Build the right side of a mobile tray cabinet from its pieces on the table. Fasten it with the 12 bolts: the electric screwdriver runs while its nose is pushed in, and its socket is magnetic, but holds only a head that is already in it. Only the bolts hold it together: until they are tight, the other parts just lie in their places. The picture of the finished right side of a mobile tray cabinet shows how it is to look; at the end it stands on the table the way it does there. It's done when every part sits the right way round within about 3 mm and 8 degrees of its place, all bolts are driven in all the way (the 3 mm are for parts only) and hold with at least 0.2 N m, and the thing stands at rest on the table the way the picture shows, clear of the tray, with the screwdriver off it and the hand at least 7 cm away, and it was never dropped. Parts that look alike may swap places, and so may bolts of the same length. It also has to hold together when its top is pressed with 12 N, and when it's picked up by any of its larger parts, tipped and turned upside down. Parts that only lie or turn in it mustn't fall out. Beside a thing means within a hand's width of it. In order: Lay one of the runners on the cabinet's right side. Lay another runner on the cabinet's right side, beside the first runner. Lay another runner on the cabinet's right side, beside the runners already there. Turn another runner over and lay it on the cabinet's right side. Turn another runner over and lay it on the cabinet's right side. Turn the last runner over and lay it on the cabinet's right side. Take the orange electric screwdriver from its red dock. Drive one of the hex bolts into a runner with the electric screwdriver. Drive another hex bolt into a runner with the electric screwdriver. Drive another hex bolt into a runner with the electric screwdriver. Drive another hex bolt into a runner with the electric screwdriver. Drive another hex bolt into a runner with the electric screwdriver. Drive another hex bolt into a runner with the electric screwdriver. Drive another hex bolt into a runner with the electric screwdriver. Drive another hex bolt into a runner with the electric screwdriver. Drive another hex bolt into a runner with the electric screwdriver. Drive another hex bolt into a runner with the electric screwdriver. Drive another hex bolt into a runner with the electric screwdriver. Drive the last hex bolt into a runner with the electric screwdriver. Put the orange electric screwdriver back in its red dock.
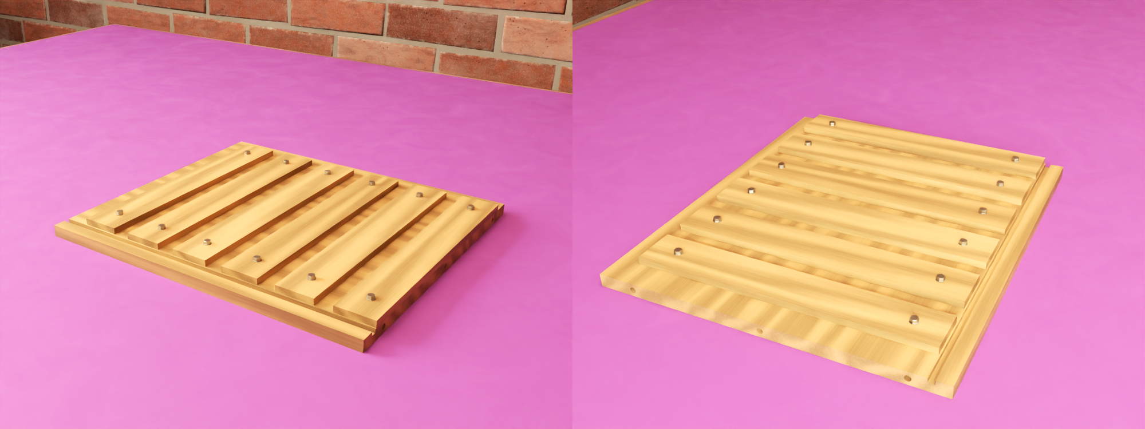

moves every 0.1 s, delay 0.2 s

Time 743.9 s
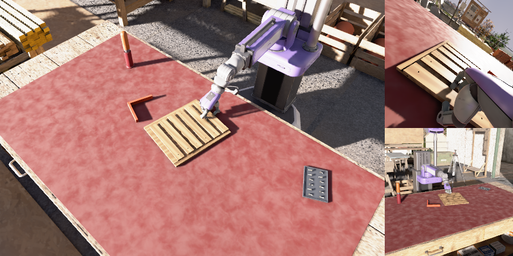C552 R520774485507600494421501438014t518523605i517571604m507533570r492528565l483531557e552723528

Rr500501502l500500502
Rl500500502
hold
hold
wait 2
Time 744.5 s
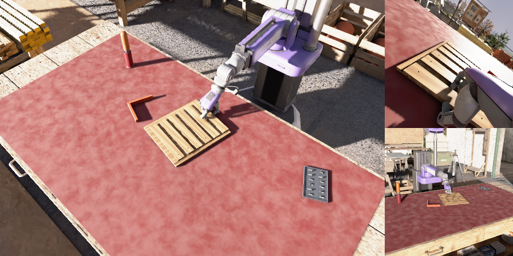C552 R520774485507600494421501438015t517523605i517572604m507533577r492530570l482530562e552723528

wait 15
R499498500
R499497500
R500495500i500500501m500501504r500500502l500501502
R499492501t500498500i500503501m499502506r500500504l500501506
R497485504t499495501i499506501m499502507r500500505l500501506
R492479509501500500500m500502505r500501503l500501505
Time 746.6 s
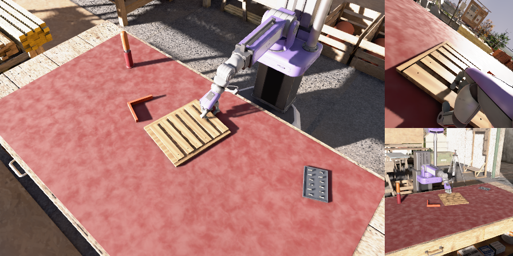C552 R520772485507600494421501438016t517522605i517572605m507534581r492530572l482531565e552721528

R482476519502500501500m500501503r500501502
R474475527503501502500m500501502r500501502l500501502
R470477531504501502500i500501500l500501502
R471479530504501502500
